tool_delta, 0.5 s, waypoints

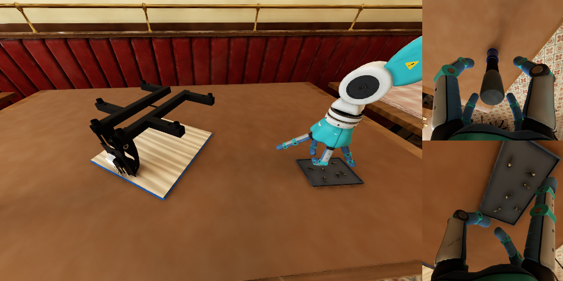R 296 312 271, 0 100 -1, -33 -1 -94, 13, tips 0 -13 111, 92 0 112, 0 13 111, -96 0 109. L -636 153 117, 1 100 1, 98 -1 -21, 89, tips 0 54 124, 49 0 124, 0 -49 123, -48 0 123. Base. Head 12 42. Camera 1121, 0 67 74, 100 0 0

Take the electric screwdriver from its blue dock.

R500500500500500500501i504500496m500500500r499500499 L501500542500500500440t500469494i456500486m500543486r542500486 B500500500 E501500
